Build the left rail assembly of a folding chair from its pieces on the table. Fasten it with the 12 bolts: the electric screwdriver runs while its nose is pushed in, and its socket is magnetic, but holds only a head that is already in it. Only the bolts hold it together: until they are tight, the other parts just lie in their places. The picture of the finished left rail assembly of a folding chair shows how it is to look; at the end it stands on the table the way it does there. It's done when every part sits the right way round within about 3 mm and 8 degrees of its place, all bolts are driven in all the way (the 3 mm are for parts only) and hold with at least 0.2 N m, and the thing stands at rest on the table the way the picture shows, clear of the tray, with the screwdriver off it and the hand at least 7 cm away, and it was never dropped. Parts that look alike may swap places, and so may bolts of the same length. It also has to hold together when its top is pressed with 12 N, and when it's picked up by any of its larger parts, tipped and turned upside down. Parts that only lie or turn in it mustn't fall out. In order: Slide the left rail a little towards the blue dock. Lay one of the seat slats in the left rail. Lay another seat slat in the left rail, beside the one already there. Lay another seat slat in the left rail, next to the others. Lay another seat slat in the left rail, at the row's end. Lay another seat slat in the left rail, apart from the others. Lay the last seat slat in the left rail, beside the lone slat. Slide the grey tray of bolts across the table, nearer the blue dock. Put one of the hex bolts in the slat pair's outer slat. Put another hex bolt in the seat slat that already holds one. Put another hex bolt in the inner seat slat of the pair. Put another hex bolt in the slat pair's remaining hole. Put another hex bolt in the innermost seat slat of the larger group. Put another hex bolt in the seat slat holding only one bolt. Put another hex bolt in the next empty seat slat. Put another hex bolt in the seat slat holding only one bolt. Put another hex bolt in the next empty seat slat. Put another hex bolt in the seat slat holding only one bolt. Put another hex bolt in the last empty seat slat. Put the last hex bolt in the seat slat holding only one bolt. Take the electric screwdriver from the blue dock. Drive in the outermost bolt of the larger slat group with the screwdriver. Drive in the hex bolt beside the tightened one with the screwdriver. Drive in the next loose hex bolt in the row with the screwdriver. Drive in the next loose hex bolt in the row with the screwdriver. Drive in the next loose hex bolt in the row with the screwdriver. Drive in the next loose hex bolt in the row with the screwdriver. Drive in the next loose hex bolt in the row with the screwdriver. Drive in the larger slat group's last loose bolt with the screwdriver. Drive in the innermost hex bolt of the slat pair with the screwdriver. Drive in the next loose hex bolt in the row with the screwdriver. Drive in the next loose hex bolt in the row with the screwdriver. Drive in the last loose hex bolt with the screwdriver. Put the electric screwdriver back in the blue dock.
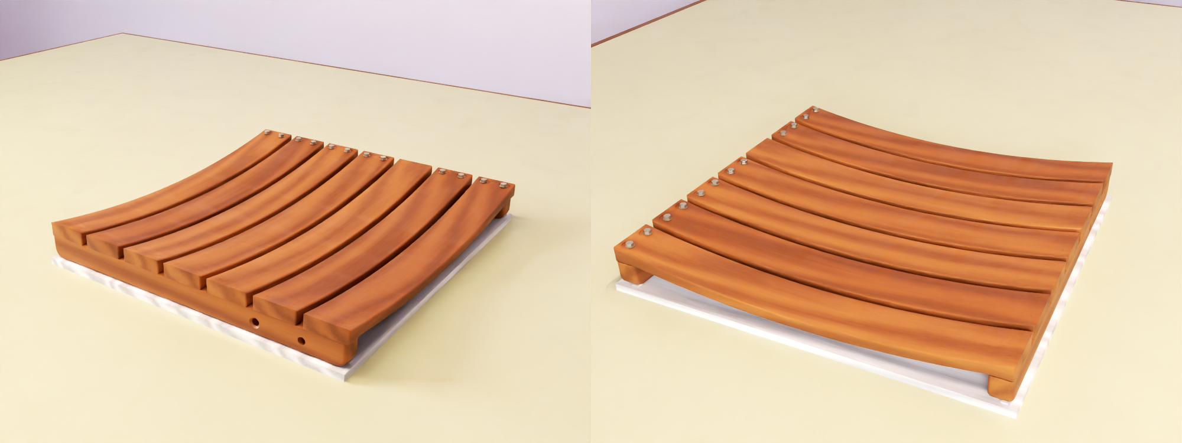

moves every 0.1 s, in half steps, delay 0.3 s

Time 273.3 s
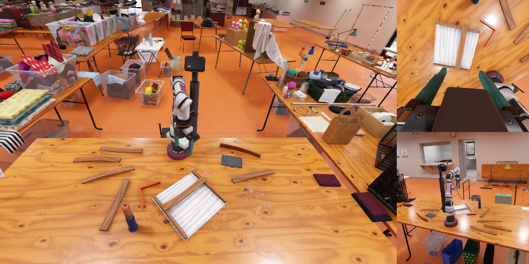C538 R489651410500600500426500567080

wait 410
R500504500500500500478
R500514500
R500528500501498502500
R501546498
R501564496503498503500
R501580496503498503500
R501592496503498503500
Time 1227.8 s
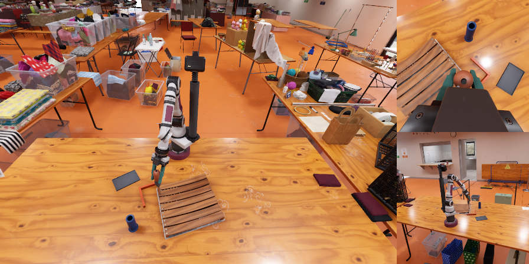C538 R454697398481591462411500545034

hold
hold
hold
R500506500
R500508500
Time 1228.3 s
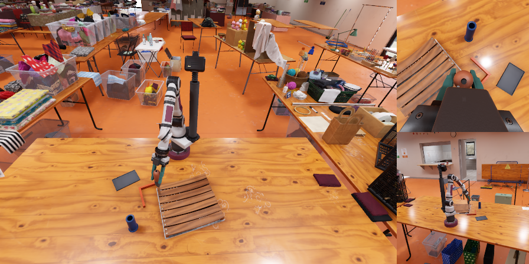C538 R454698398481591462410500545034

hold
hold
hold
hold
R500506500
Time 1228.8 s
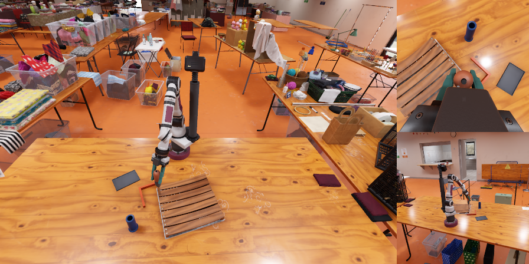C538 R454698398481591463411500545034

hold
hold
hold
R500506500
hold
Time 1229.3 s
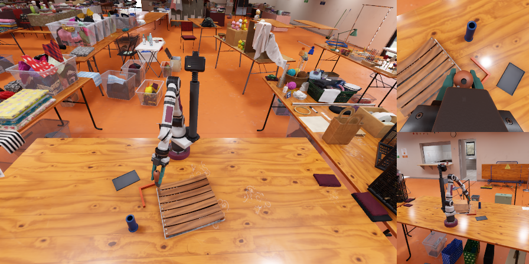C538 R454698398481591463411500545034

hold
hold
hold
hold
hold
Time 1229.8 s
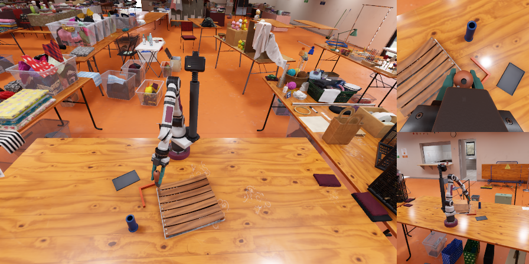C538 R454698398481591463411500545034

R499506502
hold
hold
R500506500
hold
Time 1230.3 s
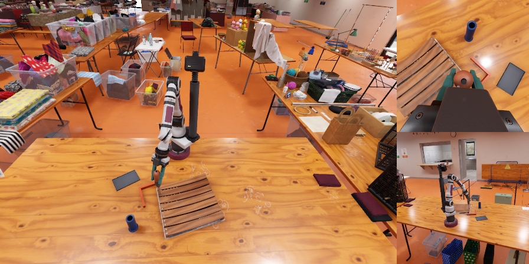C538 R454698398481591462411500545034

R500506500
hold
hold
R500506500
hold
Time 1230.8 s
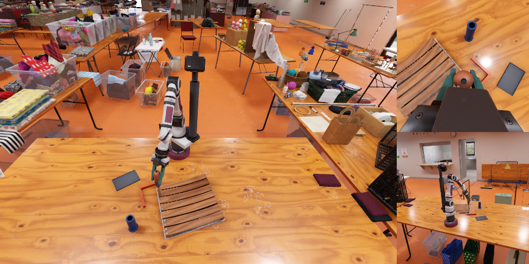C538 R454698398481591463411500545034

hold
hold
R499506502
hold
hold
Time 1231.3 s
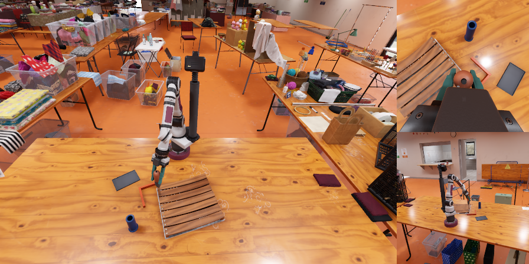C538 R454699398481591463411500545034

hold
R499508502
hold
hold
R500506500
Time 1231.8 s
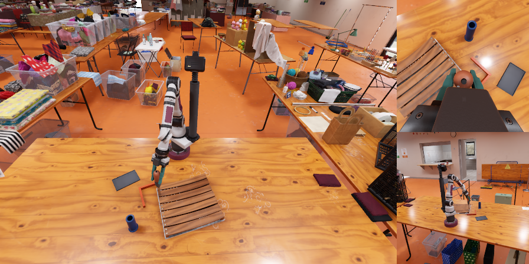C538 R454699398481591462410500545034

hold
R500508500
hold
R499506502
hold
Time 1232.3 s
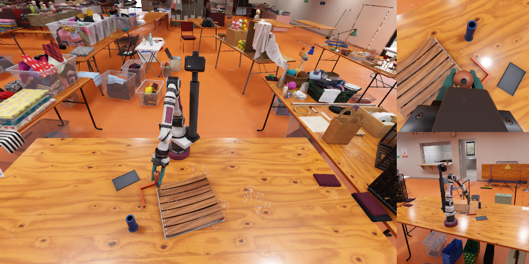C538 R454699398481591462410500544034

hold
R498508499
hold
hold
hold
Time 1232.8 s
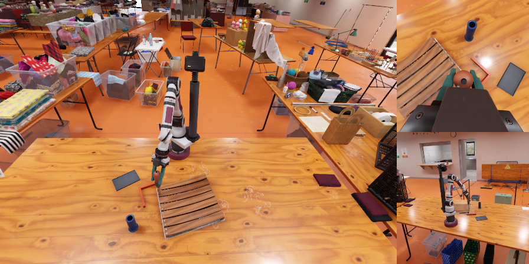C538 R454699398481591463410500544034

R500508500
hold
hold
hold
R499500502
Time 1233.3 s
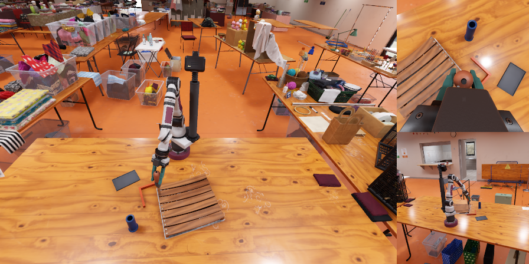C538 R454699398481591463410500545034

R499494502
R499496502
R499500502
hold
hold
hold
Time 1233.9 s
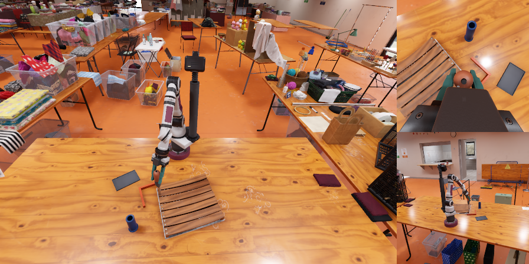C538 R454698398481591462411500545034

hold
R498500499
hold
R498498501
R499494502
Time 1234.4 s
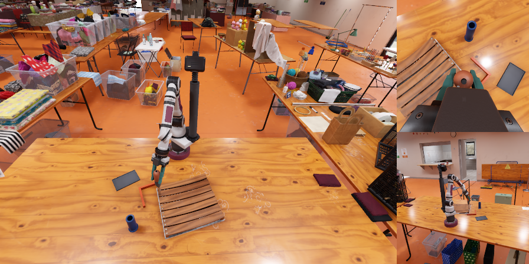C538 R454698398481591462411500545034

hold
R502492501
hold
R504496501
R502494501
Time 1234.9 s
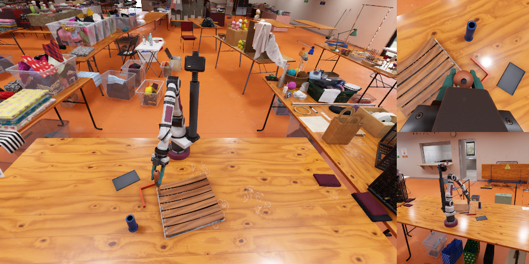C538 R454698398482591463411500545034

R502494501
hold
R501496498
hold
R500498500
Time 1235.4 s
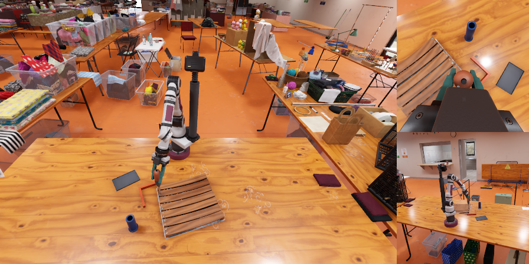C538 R454697399481591463411500545034

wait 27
R499494502
R498492506
R493492515
R489494522
R490498520
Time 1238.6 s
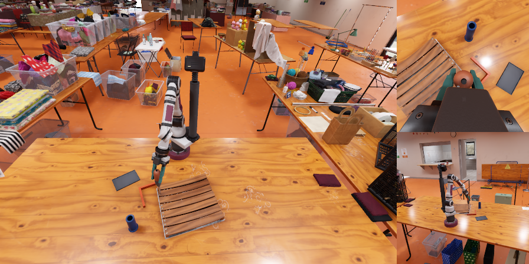C538 R454696399481591463411500545034

R493500515
hold
hold
R500498500
hold
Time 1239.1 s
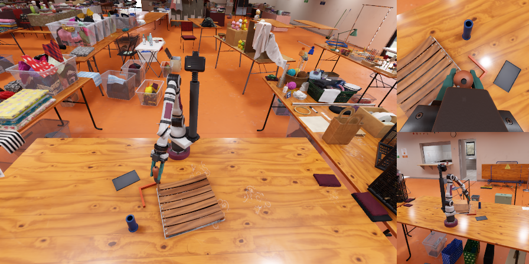C538 R452696403481591463411500545034

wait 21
R502500501
R502504501
R502508501
R500508500
R499510502
hold
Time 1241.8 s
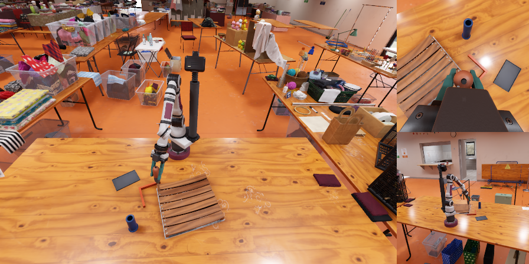C538 R453696403481591463411500545034

hold
R500502500
R500498500
R499498502
hold
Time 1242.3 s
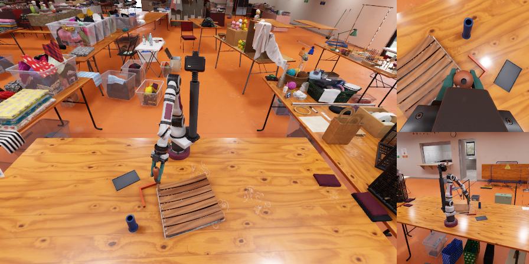C538 R453697403481591463410500545034

hold
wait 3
R500502500
R502506501
R500510500
R500510500
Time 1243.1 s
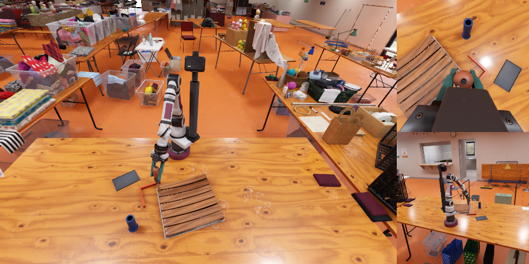C538 R452697403481591462411500545034

hold
hold
R499506502
hold
hold
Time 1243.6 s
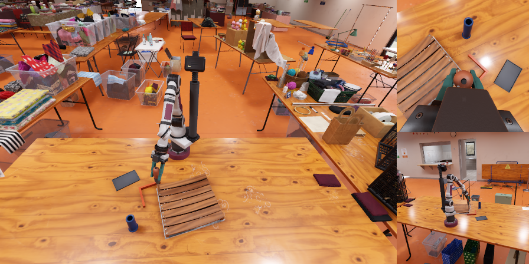C538 R453698403481591463410500545034

R500508500
hold
hold
hold
hold
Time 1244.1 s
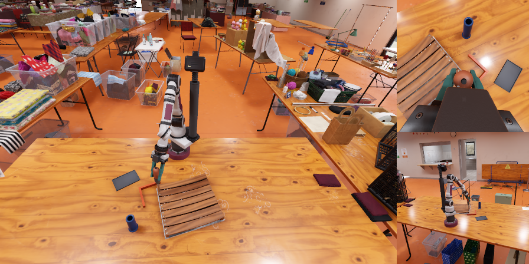C538 R453698403481591463411500545034

hold
hold
hold
hold
R498506501
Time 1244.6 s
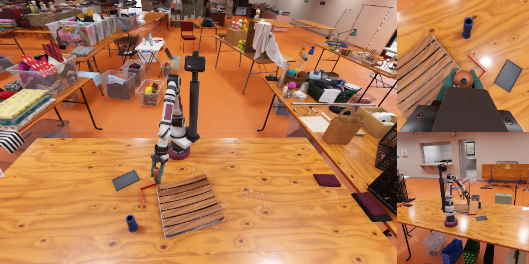C538 R453698403481591463410500545034

hold
hold
R500506500
hold
hold
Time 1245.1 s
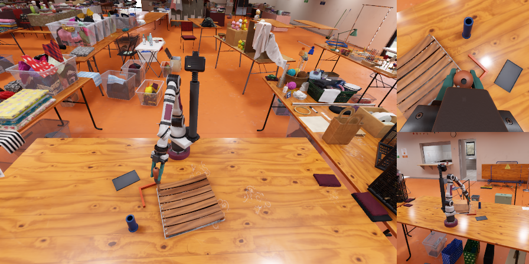C538 R452698403482591462410500545034

hold
hold
hold
hold
hold
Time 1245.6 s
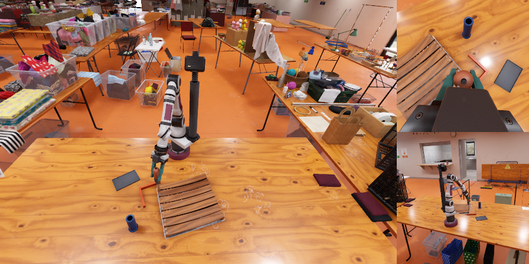C538 R453698403481591463411500545034

hold
hold
hold
hold
hold
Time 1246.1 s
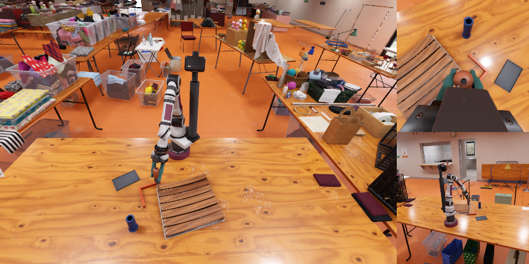C538 R453698403481591463411500545034

R499506502
hold
R500506500
hold
hold
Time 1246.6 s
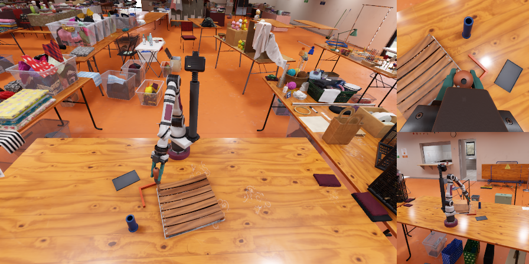C538 R453698403481591462410500545034

hold
R499506502
hold
hold
hold
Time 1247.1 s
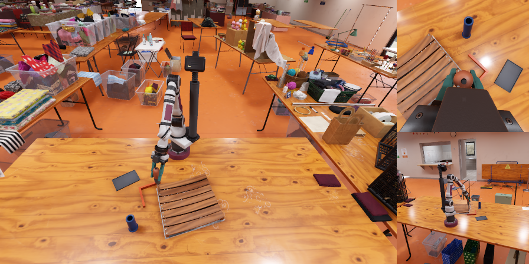C538 R453699403481591463411500545034

R500506500
hold
hold
R499506502
hold
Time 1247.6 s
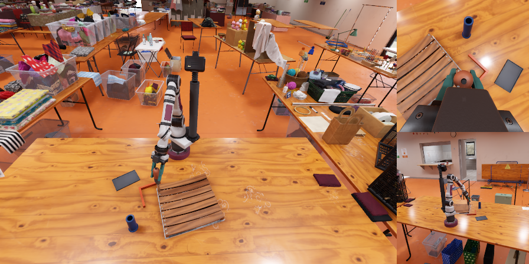C538 R453699403481591463411500545034

R498506501
hold
hold
R500506500
hold
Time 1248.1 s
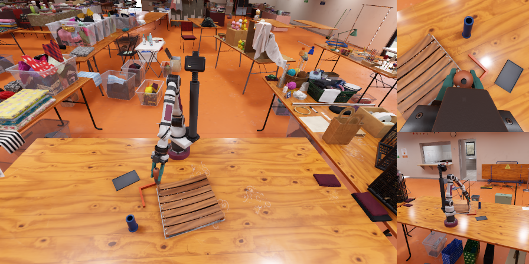C538 R453699403482591462410500544034

R500508500
hold
R499508502
hold
hold
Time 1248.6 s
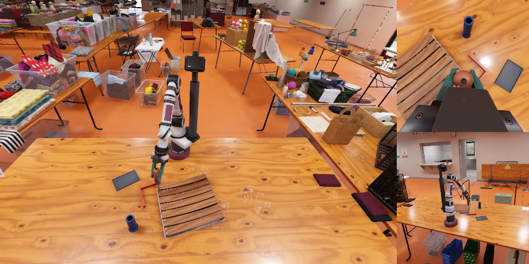C538 R453699403481591463411500545034

hold
R500506500
R499500502
R499494502
R499496502
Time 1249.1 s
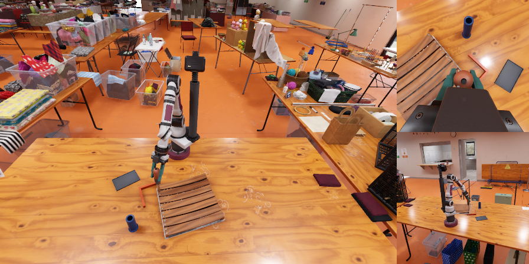C538 R453699403481591462411500545034

hold
R500500500
hold
hold
hold
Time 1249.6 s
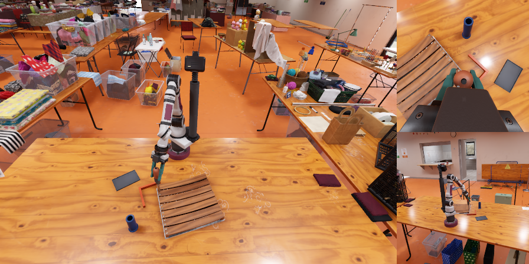C538 R453698403481591462411500545034

hold
hold
hold
hold
hold
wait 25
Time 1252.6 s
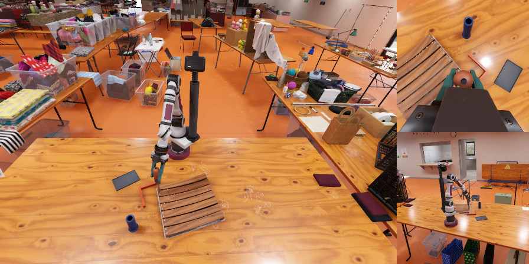C538 R453698403481591463411500545034

hold
hold
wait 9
R498500501
R496498501
R496496499
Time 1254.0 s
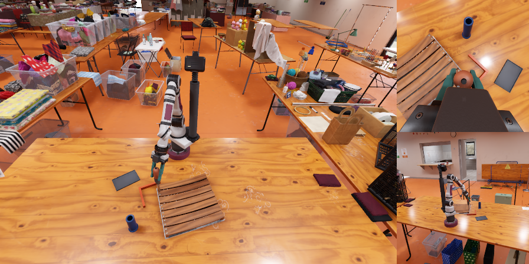C538 R453698403481591463411500545034

R498494499
R500494500
R502492501
R502492501
R502492501
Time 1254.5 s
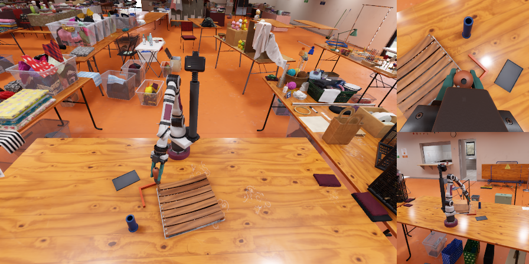C538 R452698403482591463411501545034

R502494501
R502494501
hold
hold
hold
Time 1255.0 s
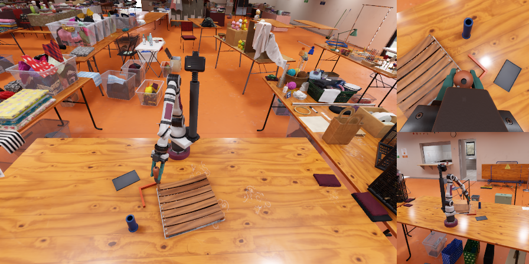C538 R453697403481591463411500545034

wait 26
R499496502
R499492504
R494490513
R490490524
R492494527
R494498519
R496500511
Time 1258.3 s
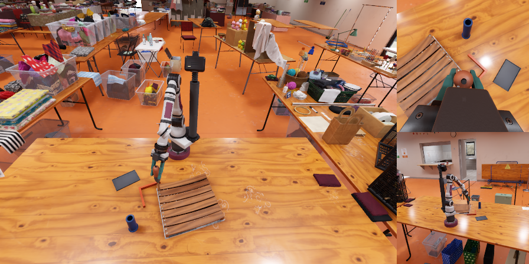C538 R452695404481591463411500545034

hold
hold
hold
hold
hold
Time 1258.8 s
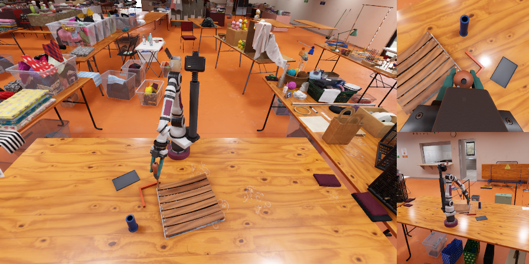C538 R451695409481591463411500545034

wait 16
R500500500
R499500502
R499502502
R499504502
R499506502
R500508500
R500508500
R500506500
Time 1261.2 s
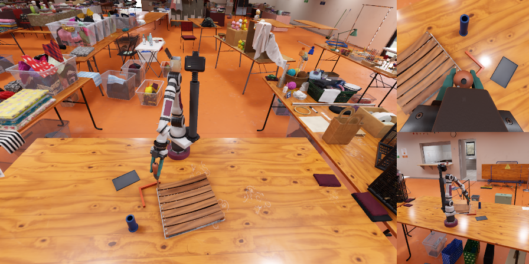C538 R451696409481591463411500545034

hold
hold
R502502501
R501498502
R499498502
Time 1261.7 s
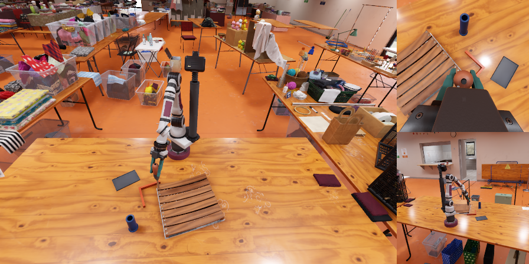C538 R451697409481591463411500545034

R500498500
hold
hold
hold
hold
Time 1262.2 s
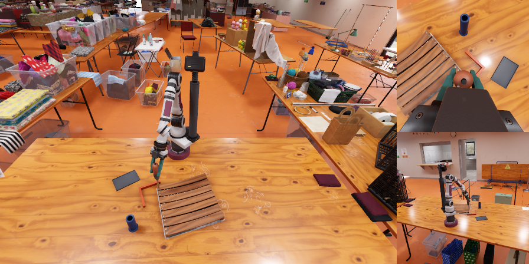C538 R451697409481591463411500545034

R502502501
R499504502
R499508502
R499510502
hold
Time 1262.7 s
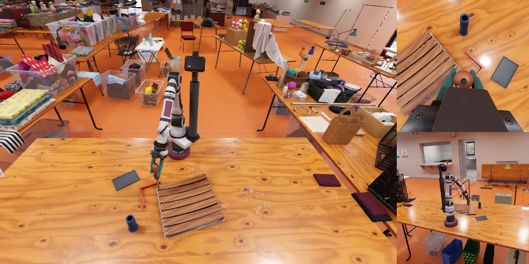C538 R451697409481591463411500545034

hold
R500506500
hold
hold
R499506502
